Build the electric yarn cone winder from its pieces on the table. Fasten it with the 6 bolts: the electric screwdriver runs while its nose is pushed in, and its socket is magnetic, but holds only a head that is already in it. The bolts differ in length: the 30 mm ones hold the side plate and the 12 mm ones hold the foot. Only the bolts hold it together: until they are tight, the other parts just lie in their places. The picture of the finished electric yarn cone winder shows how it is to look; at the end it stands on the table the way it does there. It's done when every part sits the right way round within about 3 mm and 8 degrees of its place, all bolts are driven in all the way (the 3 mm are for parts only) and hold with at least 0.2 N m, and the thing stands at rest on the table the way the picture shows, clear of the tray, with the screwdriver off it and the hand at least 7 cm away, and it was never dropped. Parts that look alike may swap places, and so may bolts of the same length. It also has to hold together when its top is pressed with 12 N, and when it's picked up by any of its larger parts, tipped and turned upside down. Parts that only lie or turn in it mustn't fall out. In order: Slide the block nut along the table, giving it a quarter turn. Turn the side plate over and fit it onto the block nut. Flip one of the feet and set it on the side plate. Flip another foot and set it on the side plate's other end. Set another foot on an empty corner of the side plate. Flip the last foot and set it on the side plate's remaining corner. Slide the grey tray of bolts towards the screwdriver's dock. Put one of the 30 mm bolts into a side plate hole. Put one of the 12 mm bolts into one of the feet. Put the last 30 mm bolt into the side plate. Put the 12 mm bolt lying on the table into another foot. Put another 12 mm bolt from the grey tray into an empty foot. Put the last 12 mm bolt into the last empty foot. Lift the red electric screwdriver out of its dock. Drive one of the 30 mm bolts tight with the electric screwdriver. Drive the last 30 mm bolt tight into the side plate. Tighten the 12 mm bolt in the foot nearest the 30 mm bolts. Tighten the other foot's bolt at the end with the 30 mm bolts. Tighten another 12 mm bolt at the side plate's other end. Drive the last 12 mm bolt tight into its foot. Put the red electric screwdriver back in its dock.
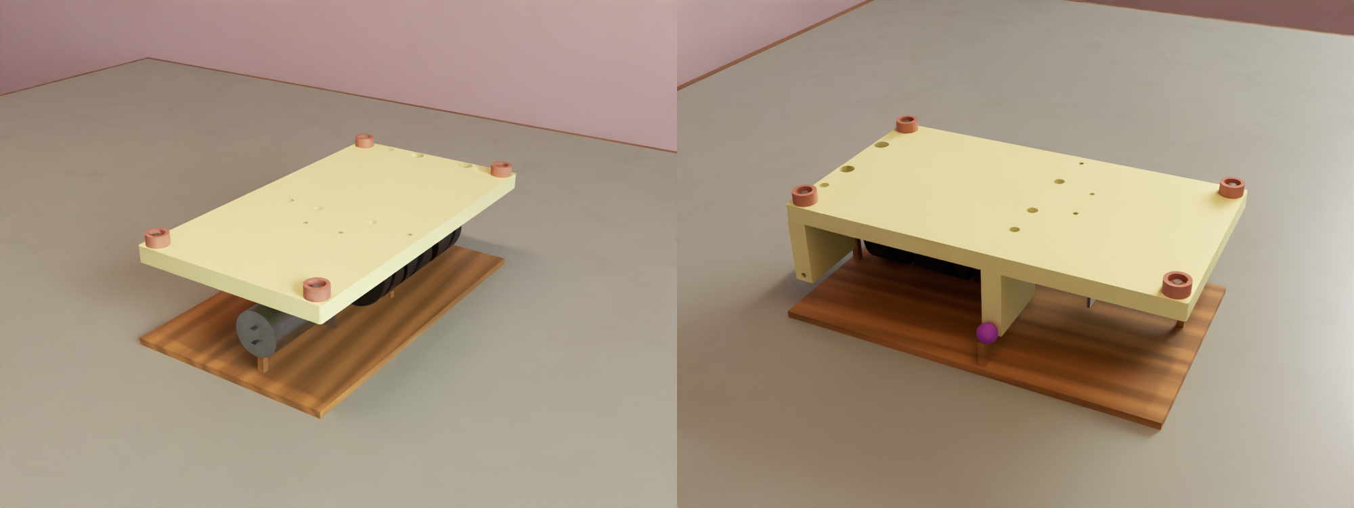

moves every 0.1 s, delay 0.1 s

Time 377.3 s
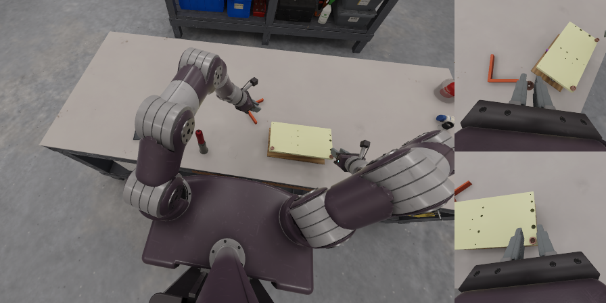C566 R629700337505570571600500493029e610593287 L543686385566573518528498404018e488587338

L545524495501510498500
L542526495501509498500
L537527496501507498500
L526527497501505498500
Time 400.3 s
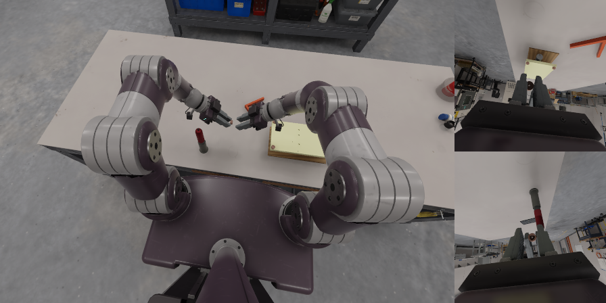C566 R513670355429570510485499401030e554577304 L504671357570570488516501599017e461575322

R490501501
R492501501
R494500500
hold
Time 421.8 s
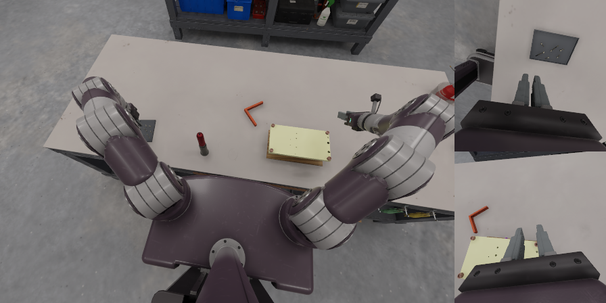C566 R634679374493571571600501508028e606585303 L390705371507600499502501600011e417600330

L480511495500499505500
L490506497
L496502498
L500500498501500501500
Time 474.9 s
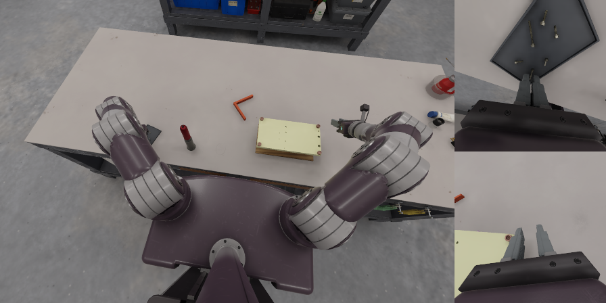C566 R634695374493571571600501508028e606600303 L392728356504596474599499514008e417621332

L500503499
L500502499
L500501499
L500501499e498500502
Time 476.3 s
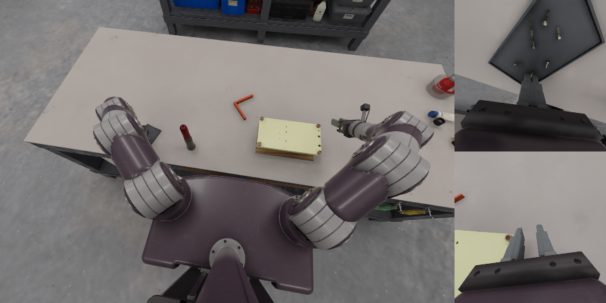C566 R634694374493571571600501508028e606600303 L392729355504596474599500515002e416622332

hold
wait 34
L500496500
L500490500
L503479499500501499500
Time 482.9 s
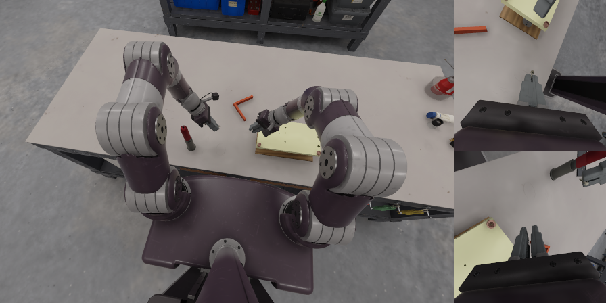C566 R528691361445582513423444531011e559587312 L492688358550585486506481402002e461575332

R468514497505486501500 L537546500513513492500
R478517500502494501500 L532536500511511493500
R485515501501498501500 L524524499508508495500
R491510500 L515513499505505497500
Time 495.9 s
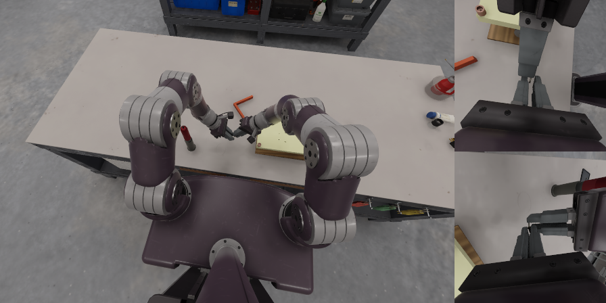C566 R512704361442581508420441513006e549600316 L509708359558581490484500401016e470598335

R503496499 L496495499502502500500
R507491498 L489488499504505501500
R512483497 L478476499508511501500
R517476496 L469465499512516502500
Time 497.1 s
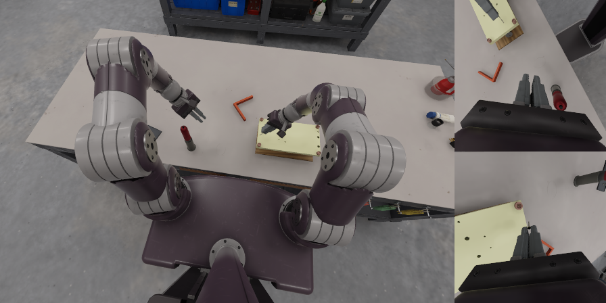C566 R548694360456590506412456514006e564588314 L474667360547588496430534438009e453564319

R552500500499500489500 L461488501511522504500
R551500500499500490500 L460495501511522504500e484495502
R552501500498500490500e517503501 L460499501511522504500
R552501501498500489500 L460502500511522504500e483499505
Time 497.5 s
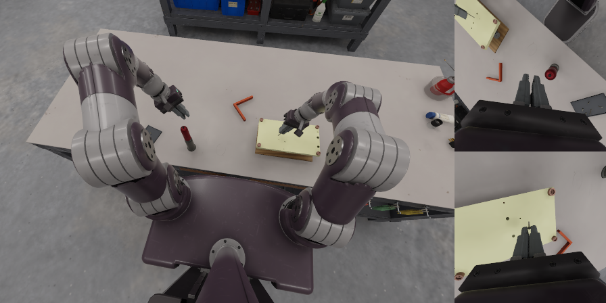C566 R569695360468595504406468515006e572588315 L457664361542591497413539469009e447562316

R552501500498500489500 L461503500510522505500
R552498501499500489500e516505499 L460502501510523505500
R552501499499500490500 L461506500510523505500e483505504
R552498499499500490500 L461506500510522505500
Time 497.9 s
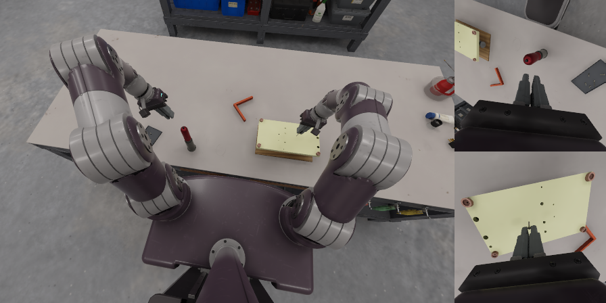C566 R591695361482598502403482516006e580589315 L441665362537593498407537505009e440562317

R552497501499500490500 L460510501510522505500
R550502500498500490500 L461518500509523505500
R541505501499500491500 L461525501509523506500
R528511500499500494500 L460534502509523506500
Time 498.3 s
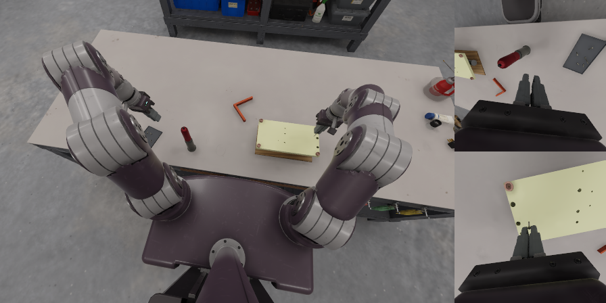C566 R612697361495600499401495516006e587594315 L425672362531595501412528539009e433567319

R514514500500500496500 L459544501508523506500
R505514499 L459552500508523506500
R501509499 L460558500508523506500
R500503499500500500500 L460561500508523507500
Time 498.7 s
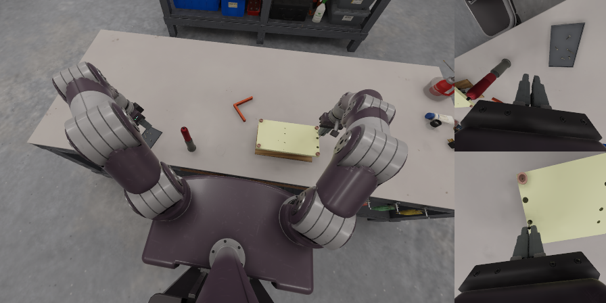C566 R617703361499600499401500516006e590600316 L406695363525597503432515572009e420588324

L461559500508523507500
L463555501507522507500
L470548501505517506500
L480541500504512504500
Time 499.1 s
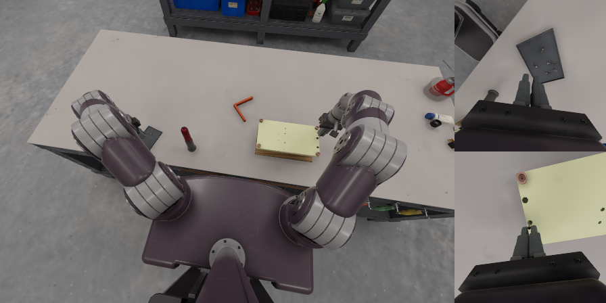C566 R617703361499600499401499516006e590600316 L393716364519598504455505589009e414606325

L489531500503506503500
L496521499
L500511499
L500504500
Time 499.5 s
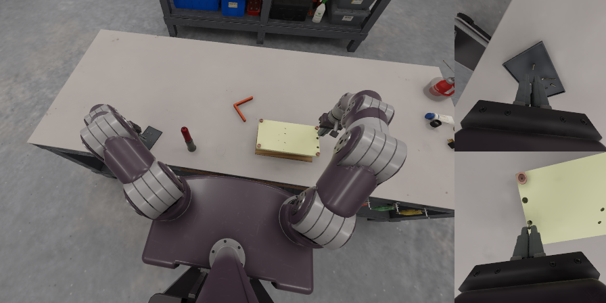C566 R617703361499600499401499516006e590600316 L389728364517598506462502592009e411621324

hold
hold
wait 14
L500501499
L500503499500499500500
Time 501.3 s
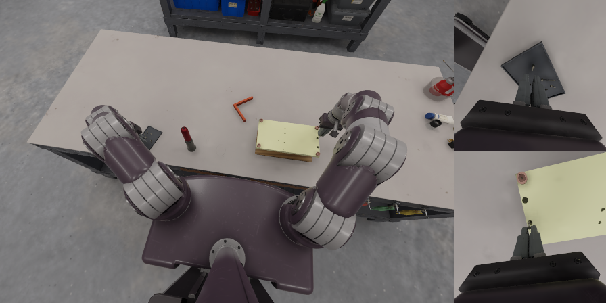C566 R617703361499600499401499516006e590601316 L389728364517598506461501592009e411622324

L500504500500498500500
L500504500500498500500
L499504500500498500500
L499505499500498500500
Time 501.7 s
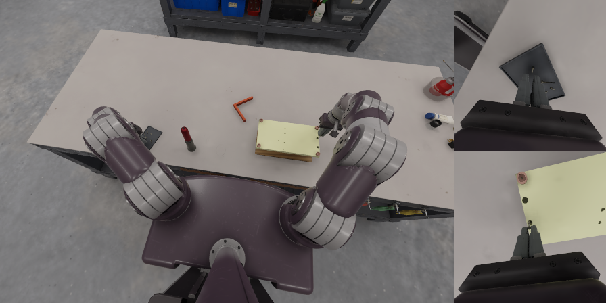C566 R617703361499600499401499516006e590601316 L388730364517598506459501591009e411624324

L500504499
L500504499501499501500
L500503500
L500502499
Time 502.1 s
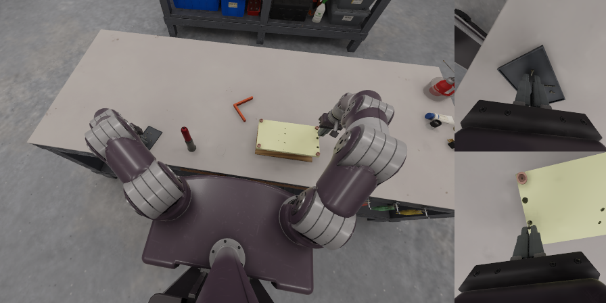C566 R617703361499600499401499516006e590601316 L388733364516598507457501590009e411627324

L500501499
L501502499
hold
L501499499
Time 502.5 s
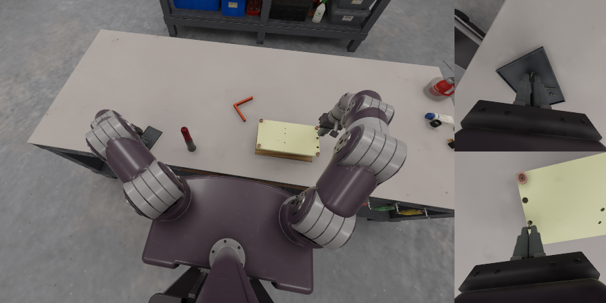C566 R617703361499600499401499516006e590601316 L388734364516598507457500590009e411628324

hold
hold
hold
hold
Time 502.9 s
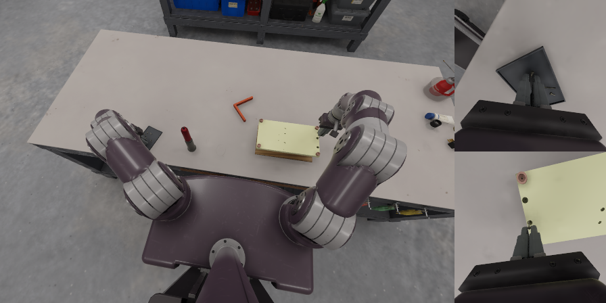C566 R617703361499600499401499516006e590601316 L388734364516598507457500590009e412627324

hold
L500499499500500500491
hold
hold
L501499499
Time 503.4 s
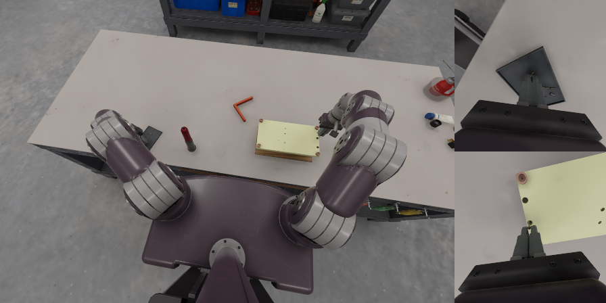C566 R617703361499600499401499516006e590601316 L388734364516598507457501590002e411628324

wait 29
R500500500500500501500
R500502502501500502500
R500504502501500502500
R501504501501500502500
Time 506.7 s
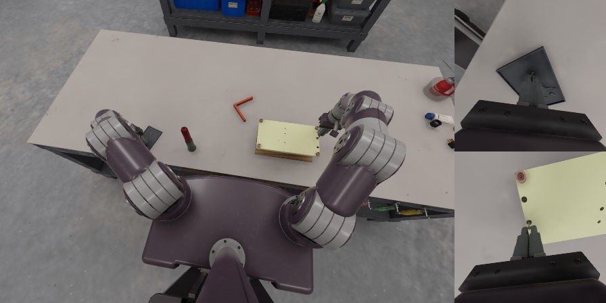C566 R617704362497600499401497516006e591602316 L388734364516598507457501590002e412627324

R501504500
R500505499
R500505499
R500504499
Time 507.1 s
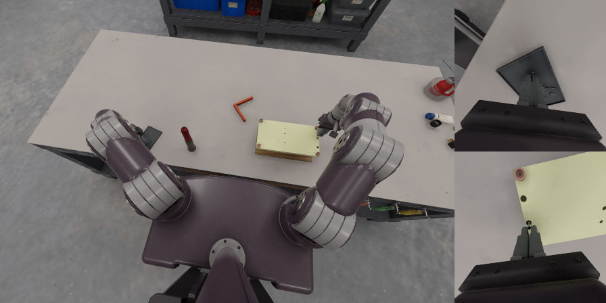C566 R617706362496600500401496516006e591604317 L388734364516598507457501590002e412628324

R501503499
R501502499
hold
R500501499
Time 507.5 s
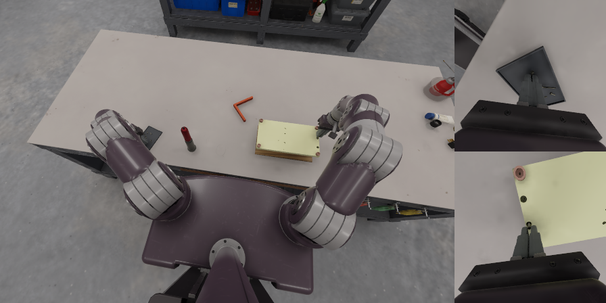C566 R617708362496600500401496516006e591605317 L388734364516598507457501590002e412627324

R500501500
R500501500
R500502499
R500503499
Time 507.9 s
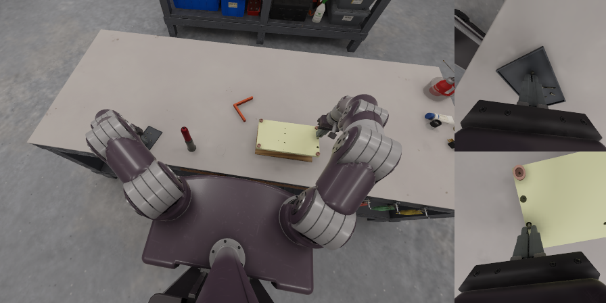C566 R617708362496600499401496516006e591606317 L388734364516598507457501590002e412628324

R500504499
R500505499
R500505499
R500505499
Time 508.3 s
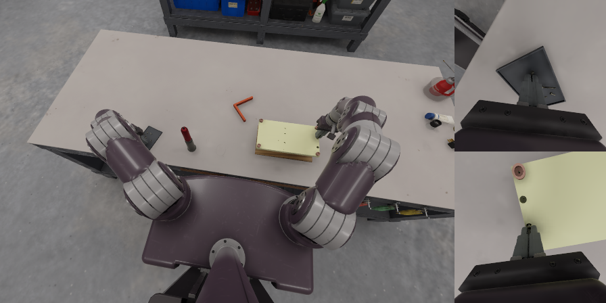C566 R617710362496600500401496516006e592607317 L388734364516598507457501590002e412628324

R500504499
hold
R500499499
hold
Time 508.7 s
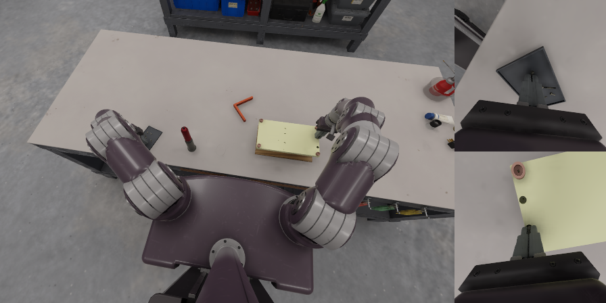C566 R617711363496600500401496516006e592609317 L388734365516598507457501590002e412628324

hold
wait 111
R500498499
R500497499500500500515
R500497499500500500505
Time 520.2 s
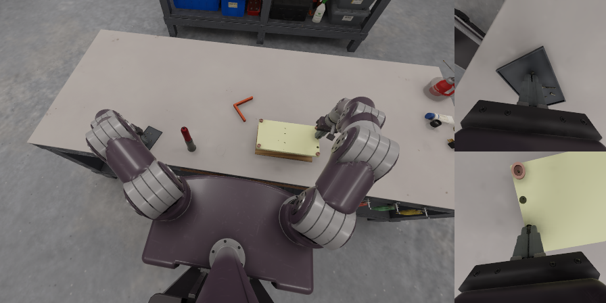C566 R617711362496600500401496516006e592608317 L388734364516598507457501590002e411628324

hold
hold
hold
R501499499 L501494499
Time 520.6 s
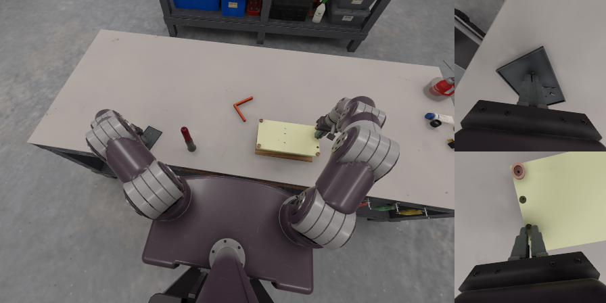C566 R617711362496600500401496516011e592608317 L388734364516598507457501590002e412628324

L501487499
L504475499500498499500
L510464498499495498500
L520454498497489497500
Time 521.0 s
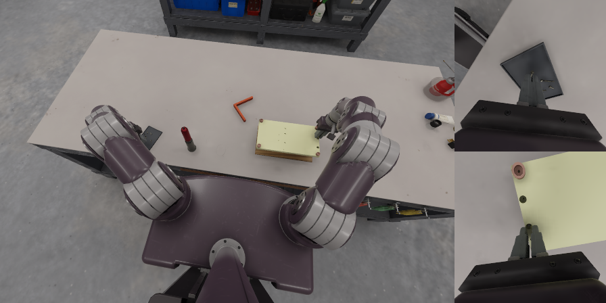C566 R617711362496600499401496516011e592608317 L389727364516598508455500589002e412622324

L531448497495483495500
L538443497493479494500
L540439497493478493500
L540437497493478493500
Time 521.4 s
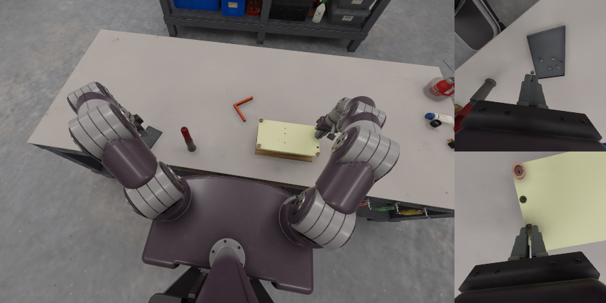C566 R617711362496600499401496516011e592608317 L402705364519598506434509575002e417599325

L540438497492477493500
L541445497492477493500
L541453497492478493500
R500494499 L540462497491478493500
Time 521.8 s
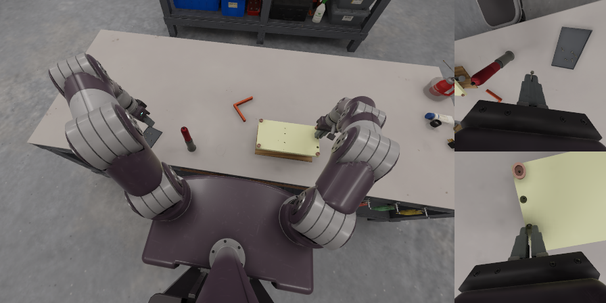C566 R617711362496600500401496516011e591608317 L418681363525597504415521548002e427576322

R499487499 L540471497491478494500
R490483499501500501500 L539480497491478494500
R478482499501500504500 L539486497490477494500
R464485497501500507500 L539490497490477494500
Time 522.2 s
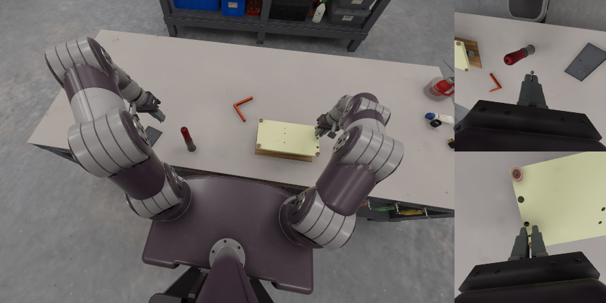C566 R614706362495600501401495516011e590604317 L434670362532595500406531515002e435565319

R453489497501500508500 L539492497490478495500
R447492497501500509500 L539494497490478495500
R446493497501500510500 L539494498490478495500
R445494497501500510500 L540495498489478495500
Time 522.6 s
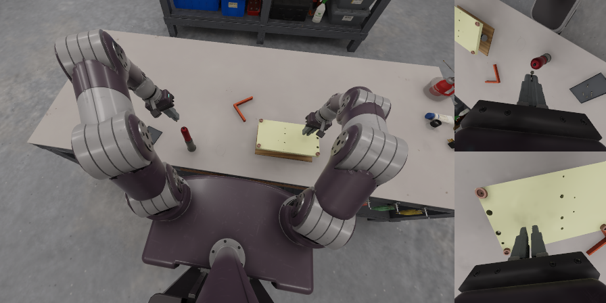C566 R595701362484599502403484516011e584595316 L451667361538593498409537480002e443562319

R445494497501500511500 L540497498489479496500
R445493497502500511500 L539502497489479496500
R446493498502500510500 L538507498489479496500
R445492498502500510500 L539516497488479496500
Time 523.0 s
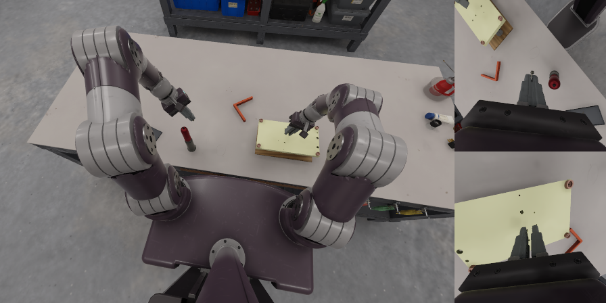C566 R572699361471596504406470515011e576591316 L467668360543590495422534448002e449561320

R445492497501500511500 L539525497488479496500
R445492496501500511500 L539535498488479496500
R446492496502500511500 L540543498488478496500
R446492497502500510500 L540549497487479497500
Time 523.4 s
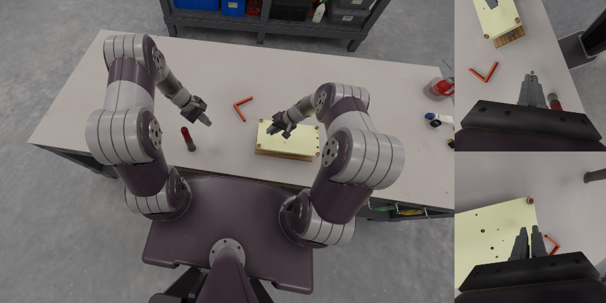C566 R547696360456590507411456514011e565588315 L486682360550586492446523419002e458572330

R446492497502500510500 L539552497487479497500
R448495498501500510500 L539550498487479497500
R452499498501499509503 L539545498488480498500
R461507499501499507500 L532534498490484498500
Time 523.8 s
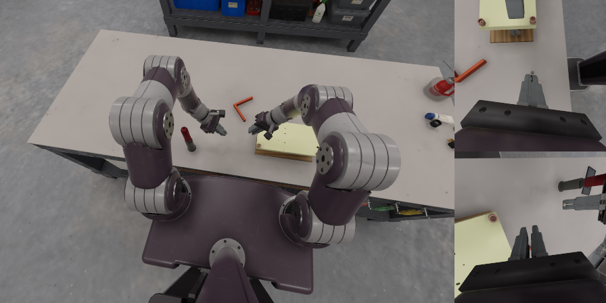C566 R528694359447584508417446514011e558588314 L500701359554583490469508405002e465587336

R470515500501500505500 L523522498493488498500
R478517501501500503496 L513512498496492499500
R485515501
R492509501 L501500499
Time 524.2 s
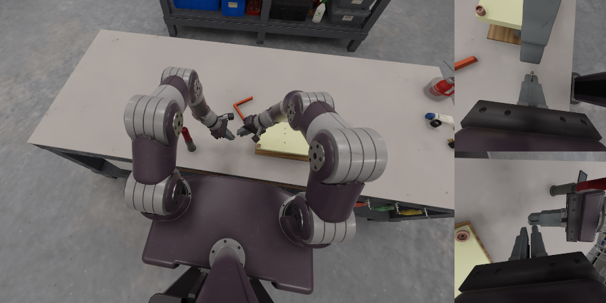C566 R516700359442581508420442512010e551594315 L509710358557582490484499401002e471598338

hold
hold
hold
hold
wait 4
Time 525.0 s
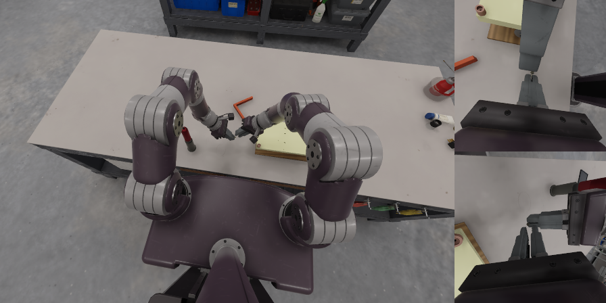C566 R514702360442581509420441512010e550597316 L509710359557582490484499401002e471598339

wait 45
R500500499
R499503499
R497507500
R497508500
R497507499
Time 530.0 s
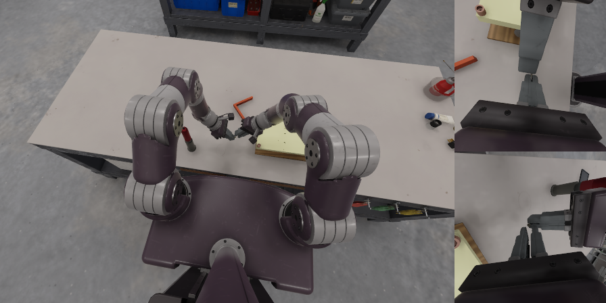C566 R514704360442581508420441512010e550598317 L509710359557582490484499401002e471598339

R497505499
R497503499
hold
hold
